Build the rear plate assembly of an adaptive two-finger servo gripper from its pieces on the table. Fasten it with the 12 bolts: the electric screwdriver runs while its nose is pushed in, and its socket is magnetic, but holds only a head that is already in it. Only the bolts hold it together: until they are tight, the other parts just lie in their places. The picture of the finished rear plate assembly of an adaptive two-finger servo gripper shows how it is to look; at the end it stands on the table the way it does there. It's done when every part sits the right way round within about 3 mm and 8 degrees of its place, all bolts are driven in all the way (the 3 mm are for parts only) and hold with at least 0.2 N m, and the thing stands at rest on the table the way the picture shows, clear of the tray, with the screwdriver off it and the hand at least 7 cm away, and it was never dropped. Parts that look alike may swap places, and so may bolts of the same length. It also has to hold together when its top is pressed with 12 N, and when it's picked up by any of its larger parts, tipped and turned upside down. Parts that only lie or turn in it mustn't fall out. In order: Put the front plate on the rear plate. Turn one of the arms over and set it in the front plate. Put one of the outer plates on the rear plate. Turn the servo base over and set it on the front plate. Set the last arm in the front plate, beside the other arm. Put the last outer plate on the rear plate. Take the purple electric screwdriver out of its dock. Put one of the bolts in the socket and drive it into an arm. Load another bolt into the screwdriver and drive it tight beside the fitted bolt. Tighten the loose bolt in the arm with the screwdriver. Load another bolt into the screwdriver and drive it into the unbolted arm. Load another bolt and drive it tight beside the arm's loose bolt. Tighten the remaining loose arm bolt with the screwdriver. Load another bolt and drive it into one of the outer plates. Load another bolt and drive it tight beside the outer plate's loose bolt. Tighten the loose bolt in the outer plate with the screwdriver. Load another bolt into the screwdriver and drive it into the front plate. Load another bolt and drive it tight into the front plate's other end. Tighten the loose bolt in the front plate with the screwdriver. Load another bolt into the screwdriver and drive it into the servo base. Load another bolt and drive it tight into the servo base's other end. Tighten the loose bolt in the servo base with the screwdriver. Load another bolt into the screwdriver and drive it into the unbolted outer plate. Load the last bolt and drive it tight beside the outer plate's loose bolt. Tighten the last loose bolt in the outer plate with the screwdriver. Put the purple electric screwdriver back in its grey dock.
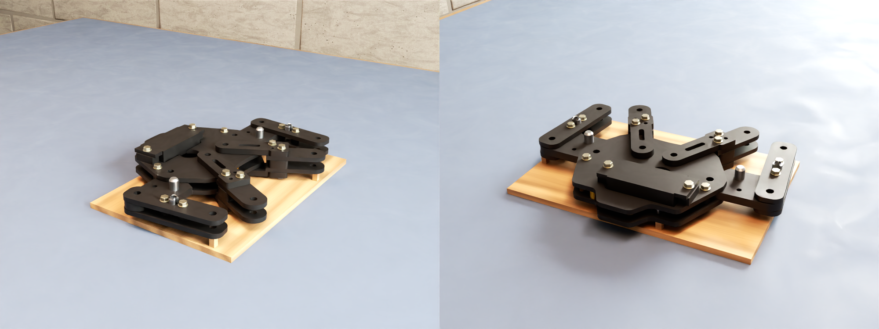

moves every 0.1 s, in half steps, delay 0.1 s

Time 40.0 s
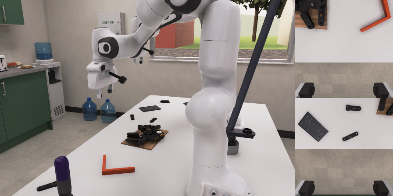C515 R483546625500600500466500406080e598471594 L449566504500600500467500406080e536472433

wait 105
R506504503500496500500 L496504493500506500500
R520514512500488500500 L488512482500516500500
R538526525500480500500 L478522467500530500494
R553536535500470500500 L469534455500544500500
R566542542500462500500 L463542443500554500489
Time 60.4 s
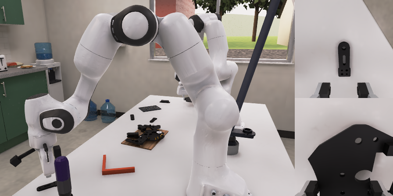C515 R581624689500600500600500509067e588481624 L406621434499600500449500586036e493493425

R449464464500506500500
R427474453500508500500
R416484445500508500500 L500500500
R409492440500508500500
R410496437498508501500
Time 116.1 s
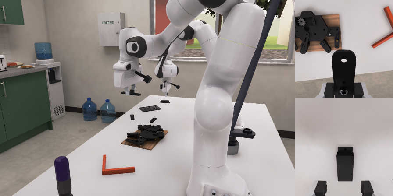C515 R537621709500600500475500403046e569492629 L479568512500600499452499412025e558472432

L509608529503506501500
L505614513
L502614504
L502612499
L502602499
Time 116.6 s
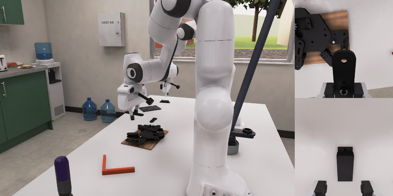C515 R537621709500600500475500403046e569492629 L481596517500600499449499414025e535474439

L502588499
L499570498
L499554498
L499540498
L497528499
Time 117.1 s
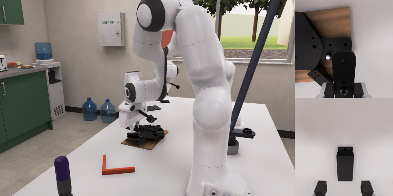C515 R537621709500600500475500403046e569492629 L481616517500600500449500414025e516481445

L497520499
L499512498
L499506498
hold
hold
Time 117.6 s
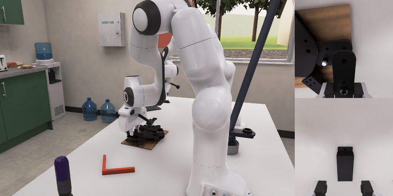C515 R537621709500600500475500403046e569492629 L481620517500600500449500414025e512484447

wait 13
L500512500
L497526499
L497530499
L497526499500502500500
L498522501
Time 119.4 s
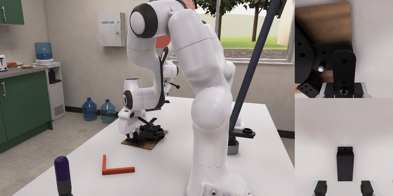C515 R537621709500600500475500403046e569492629 L480624517500600500449500414025e509486449

L498516501
L498510501
L498508501
L500506500
L500504500
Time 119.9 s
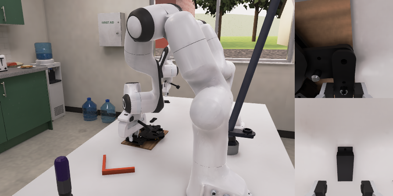C515 R537621709500600500475500403046e569492629 L480628517500600500448500414025e507489451

hold
hold
hold
hold
hold
hold
hold
hold
hold
L502502499
L502500499
hold
L502502499
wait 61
R500506500 L500502500500500500515
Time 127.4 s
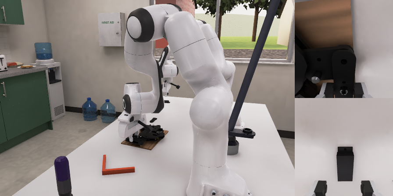C515 R537621709500600500475500403046e569492629 L480628517500600500448500414025e507489451

R499524498 L500502500500500500508
R499540498
R499546498
R498538501
R500530500
